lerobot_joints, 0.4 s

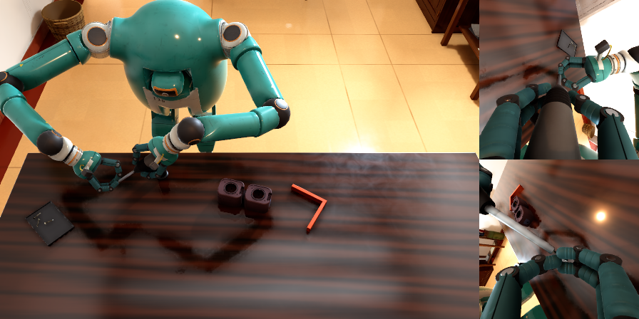R joints 72 73 -54 105 -65 53 -89, 500 -130 895, 7 70 -71, 59 -60 -54, 0, tips 0 -5 129, 12 5 130, -12 4 130. L joints 89 45 -46 92 -77 71 -50, 513 -38 996, -6 -69 -72, -34 -67 66, 24, tips 0 21 145, 12 -20 146, -12 -22 147. Torso joints 426. Base. Camera 1255 255 1935, -64 0 -77, -1 100 1
{"right_j1.pos": 72.2, "right_j2.pos": 72.9, "right_j3.pos": -53.6, "right_j4.pos": 104.8, "right_j5.pos": -65.5, "right_j6.pos": 52.7, "right_j7.pos": -89.2, "right_grip.pos": 0, "right_thumb_x.pos": 0.0, "right_thumb_y.pos": -5.1, "right_thumb_z.pos": 128.5, "right_index_x.pos": 11.5, "right_index_y.pos": 4.5, "right_index_z.pos": 129.8, "right_middle_x.pos": -11.5, "right_middle_y.pos": 4.4, "right_middle_z.pos": 129.9, "left_j1.pos": 89.4, "left_j2.pos": 45.3, "left_j3.pos": -46.5, "left_j4.pos": 92.4, "left_j5.pos": -77.0, "left_j6.pos": 71.4, "left_j7.pos": -49.9, "left_grip.pos": 19, "left_thumb_x.pos": 0.0, "left_thumb_y.pos": 20.5, "left_thumb_z.pos": 144.8, "left_index_x.pos": 11.5, "left_index_y.pos": -19.7, "left_index_z.pos": 146.2, "left_middle_x.pos": -11.5, "left_middle_y.pos": -21.7, "left_middle_z.pos": 146.6, "t1.pos": 425.9, "forward.pos": 0.0, "left.pos": 0.0, "turn_left.pos": 0.0}

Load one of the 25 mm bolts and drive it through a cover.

{"right_j1.pos": 72.1, "right_j2.pos": 72.9, "right_j3.pos": -53.7, "right_j4.pos": 104.8, "right_j5.pos": -65.5, "right_j6.pos": 52.7, "right_j7.pos": -89.1, "right_grip.pos": 16, "right_thumb_x.pos": 0.0, "right_thumb_y.pos": -19.2, "right_thumb_z.pos": 129.7, "right_index_x.pos": 11.5, "right_index_y.pos": 17.5, "right_index_z.pos": 130.8, "right_middle_x.pos": -11.5, "right_middle_y.pos": 17.4, "right_middle_z.pos": 130.9, "left_j1.pos": 89.4, "left_j2.pos": 45.3, "left_j3.pos": -46.4, "left_j4.pos": 92.4, "left_j5.pos": -76.9, "left_j6.pos": 71.4, "left_j7.pos": -49.8, "left_grip.pos": 7, "left_thumb_x.pos": 0.0, "left_thumb_y.pos": 3.3, "left_thumb_z.pos": 137.6, "left_index_x.pos": 11.5, "left_index_y.pos": -6.7, "left_index_z.pos": 141.2, "left_middle_x.pos": -11.5, "left_middle_y.pos": -5.7, "left_middle_z.pos": 140.6, "t1.pos": 426.0, "forward.pos": 0.0, "left.pos": 0.1, "turn_left.pos": 0.0}
